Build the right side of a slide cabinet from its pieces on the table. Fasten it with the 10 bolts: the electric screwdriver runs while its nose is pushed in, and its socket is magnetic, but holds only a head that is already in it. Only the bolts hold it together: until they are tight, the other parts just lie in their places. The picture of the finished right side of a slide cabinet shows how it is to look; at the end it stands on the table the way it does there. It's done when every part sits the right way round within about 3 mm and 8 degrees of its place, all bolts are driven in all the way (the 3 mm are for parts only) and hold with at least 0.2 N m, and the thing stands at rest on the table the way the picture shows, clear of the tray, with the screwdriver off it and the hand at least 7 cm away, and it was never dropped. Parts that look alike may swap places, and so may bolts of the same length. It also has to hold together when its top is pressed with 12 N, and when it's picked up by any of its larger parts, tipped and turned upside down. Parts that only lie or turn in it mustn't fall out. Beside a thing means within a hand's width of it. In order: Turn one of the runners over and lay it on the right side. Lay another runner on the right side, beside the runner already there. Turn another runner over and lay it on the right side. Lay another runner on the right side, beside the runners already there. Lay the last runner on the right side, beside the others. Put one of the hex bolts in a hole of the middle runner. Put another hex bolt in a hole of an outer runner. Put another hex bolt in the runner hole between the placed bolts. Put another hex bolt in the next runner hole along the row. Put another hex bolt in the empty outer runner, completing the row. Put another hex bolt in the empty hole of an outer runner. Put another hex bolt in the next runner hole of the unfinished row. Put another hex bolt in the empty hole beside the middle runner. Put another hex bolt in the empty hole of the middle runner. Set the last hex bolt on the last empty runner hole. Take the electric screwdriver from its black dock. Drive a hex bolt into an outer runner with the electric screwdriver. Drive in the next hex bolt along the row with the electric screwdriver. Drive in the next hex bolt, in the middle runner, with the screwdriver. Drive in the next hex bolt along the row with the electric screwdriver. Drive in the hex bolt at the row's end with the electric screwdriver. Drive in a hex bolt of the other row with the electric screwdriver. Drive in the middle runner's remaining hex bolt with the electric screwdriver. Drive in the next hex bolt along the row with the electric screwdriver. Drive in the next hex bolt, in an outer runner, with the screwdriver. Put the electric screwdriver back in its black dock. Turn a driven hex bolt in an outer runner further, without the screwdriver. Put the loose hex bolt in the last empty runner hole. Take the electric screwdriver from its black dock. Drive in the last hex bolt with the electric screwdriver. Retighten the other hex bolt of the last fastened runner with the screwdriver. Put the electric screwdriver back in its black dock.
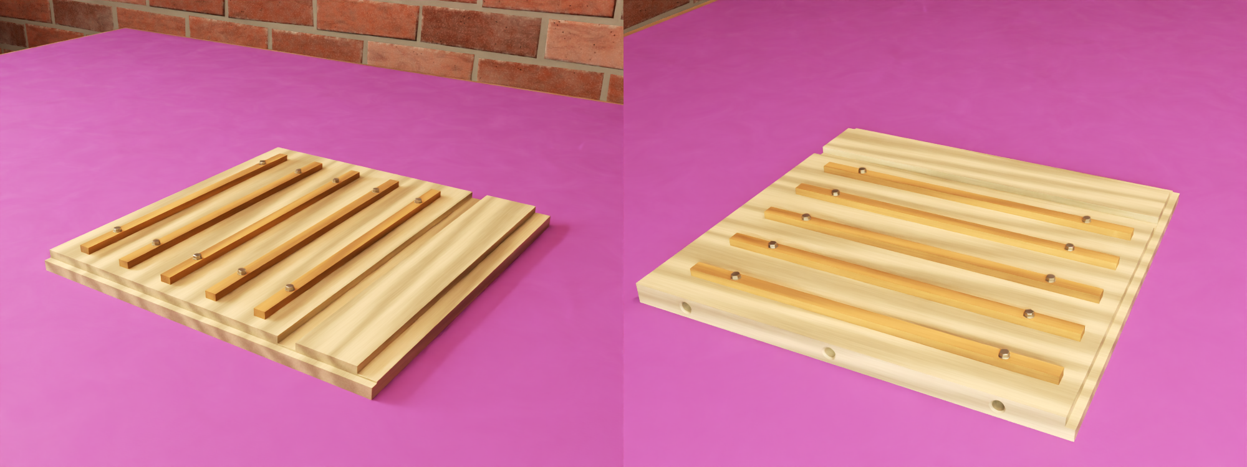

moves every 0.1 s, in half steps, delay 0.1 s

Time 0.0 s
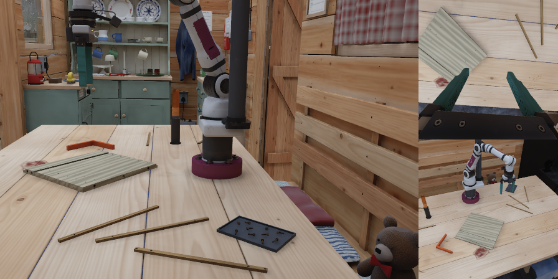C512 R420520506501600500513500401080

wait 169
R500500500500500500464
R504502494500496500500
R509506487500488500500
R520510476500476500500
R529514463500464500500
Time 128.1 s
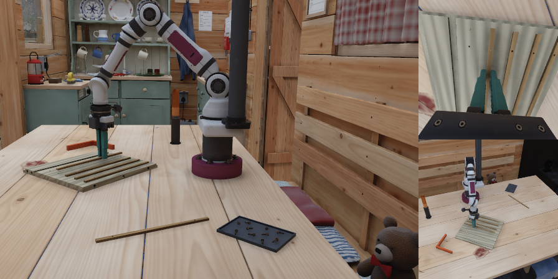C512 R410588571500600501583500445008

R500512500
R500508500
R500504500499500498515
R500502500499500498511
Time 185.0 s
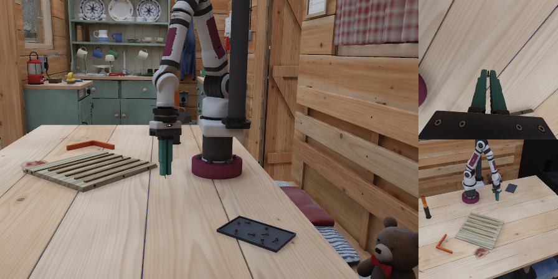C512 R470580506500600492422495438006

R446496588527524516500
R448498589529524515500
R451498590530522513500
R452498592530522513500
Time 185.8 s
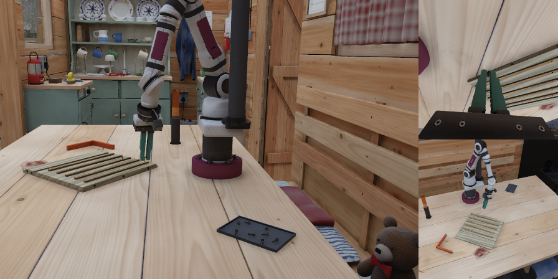C512 R450580544488595529407499464006

R476510573524516504500
R484518556518512505500
R487522534512506503500
R492522517
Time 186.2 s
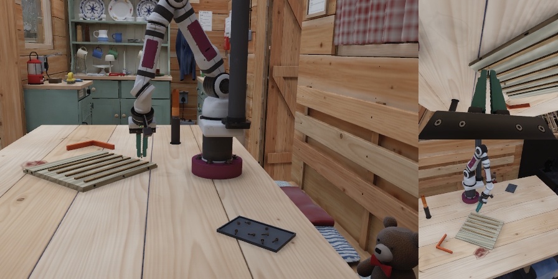C512 R446582559490589545403502475006

R496516506
R499510503
hold
hold
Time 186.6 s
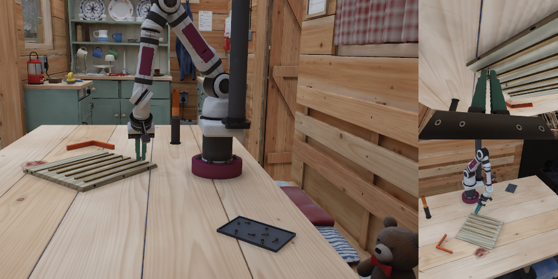C512 R445585561490587548403502476006

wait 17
R500502500
R500504500
hold
R500502500
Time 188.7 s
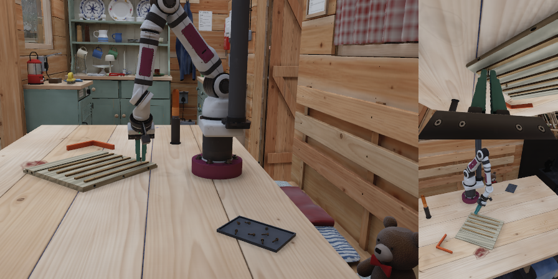C512 R445586561490587548403502476006

R500502500
R500504500
hold
hold
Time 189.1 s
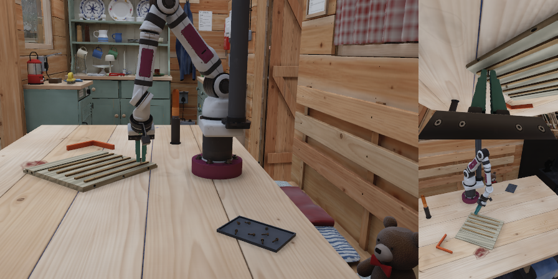C512 R445587561490587548403502476006

hold
R500502500
hold
R500504500
R500506500
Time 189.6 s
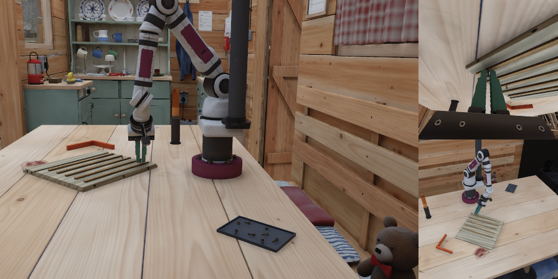C512 R444587561490587548403502476006

hold
hold
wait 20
R500500500500500500515
R500500500500500500507
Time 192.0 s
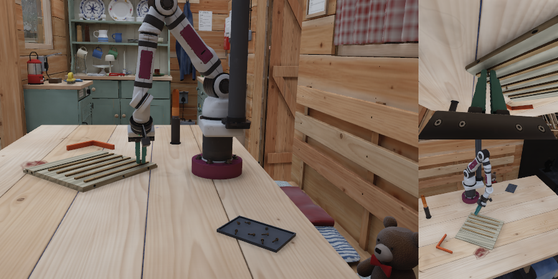C512 R444588561490587548403502476006

hold
hold
hold
hold
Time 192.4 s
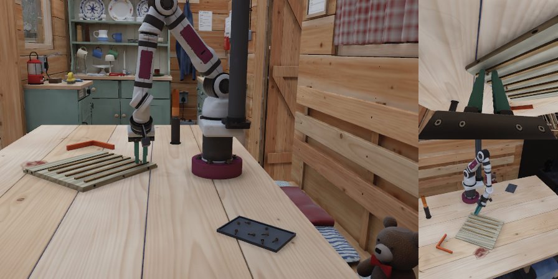C512 R444588561490587548403502476013

hold
R499494498
R498488496500496500503
R496482491501486497500
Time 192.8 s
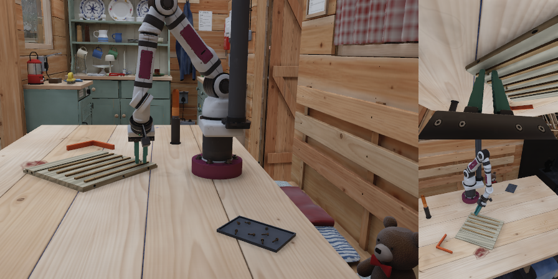C512 R444587561490587548403502476013

R494480481501476493500
R489482472502462490500
R484488465504452489500
R484492461506444489500
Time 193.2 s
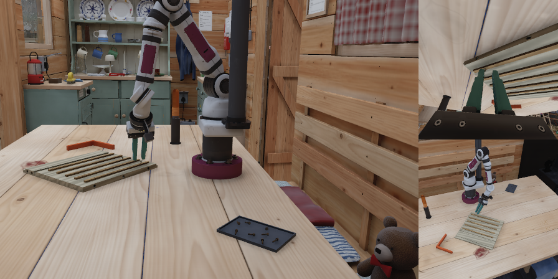C512 R443584558486587546408506460016

R485494458507442486500
R486494456507440486500
R486494454508440488500
R489492452510440489500
